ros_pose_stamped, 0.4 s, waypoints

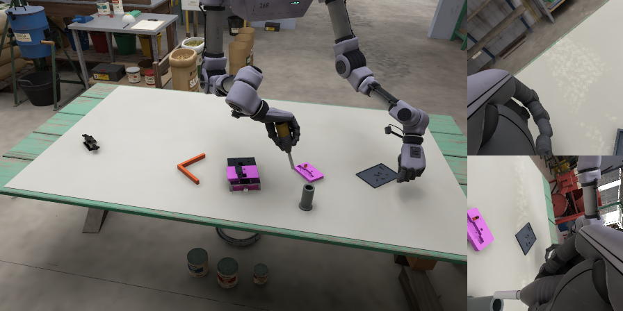R 438 -142 238, 48 22 -85, -26 96 11, 19, tips 15 29 125, 22 64 126, 5 62 125, -12 55 122, -30 57 109. L 569 270 60, 0 0 -100, -82 57 0, 0, tips 15 -41 108, 21 -50 109, 5 -45 64, -12 -42 57, -28 -40 52. Base. Camera 1198 -655 827, -75 33 -58, 39 92 1
right_pose: {position: {x: 0.4375, y: -0.1418, z: 0.2376}, orientation: {x: -0.111, y: 0.955, z: 0.086, w: 0.260}}
right_gripper: {position: 0.0188}
right_thumb: {thumb_x: 0.0152, thumb_y: 0.0290, thumb_z: 0.1245}
right_index: {index_x: 0.0219, index_y: 0.0636, index_z: 0.1261}
right_middle: {middle_x: 0.0050, middle_y: 0.0620, middle_z: 0.1249}
right_ring: {ring_x: -0.0115, ring_y: 0.0554, ring_z: 0.1218}
right_little: {little_x: -0.0301, little_y: 0.0567, little_z: 0.1093}
left_pose: {position: {x: 0.5687, y: 0.2699, z: 0.0598}, orientation: {x: 0.463, y: -0.886, z: 0.001, w: 0.002}}
left_gripper: {position: 0.0000}
left_thumb: {thumb_x: 0.0152, thumb_y: -0.0408, thumb_z: 0.1081}
left_index: {index_x: 0.0211, index_y: -0.0503, index_z: 0.1094}
left_middle: {middle_x: 0.0050, middle_y: -0.0448, middle_z: 0.0645}
left_ring: {ring_x: -0.0117, ring_y: -0.0421, ring_z: 0.0574}
left_little: {little_x: -0.0276, little_y: -0.0397, little_z: 0.0519}
base: {forward: 0.0000, left: 0.0000, turn_left: 0.000}

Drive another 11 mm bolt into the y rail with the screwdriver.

right_pose: {position: {x: 0.4373, y: -0.1418, z: 0.2383}, orientation: {x: -0.110, y: 0.956, z: 0.085, w: 0.259}}
right_gripper: {position: 0.0043}
right_thumb: {thumb_x: 0.0208, thumb_y: 0.0690, thumb_z: 0.1065}
right_index: {index_x: 0.0199, index_y: 0.0359, index_z: 0.1132}
right_middle: {middle_x: 0.0050, middle_y: 0.0505, middle_z: 0.1195}
right_ring: {ring_x: -0.0116, ring_y: 0.0554, ring_z: 0.1218}
right_little: {little_x: -0.0303, little_y: 0.0568, little_z: 0.1093}
left_pose: {position: {x: 0.5683, y: 0.2700, z: 0.0598}, orientation: {x: 0.463, y: -0.886, z: 0.001, w: 0.002}}
left_thumb: {thumb_x: 0.0162, thumb_y: -0.0444, thumb_z: 0.1067}
left_index: {index_x: 0.0212, index_y: -0.0463, index_z: 0.1071}
left_middle: {middle_x: 0.0050, middle_y: -0.0449, middle_z: 0.0645}
left_ring: {ring_x: -0.0115, ring_y: -0.0414, ring_z: 0.0580}
left_little: {little_x: -0.0273, little_y: -0.0391, little_z: 0.0524}
base: {forward: 0.0194, left: 0.0249, turn_left: -0.072}
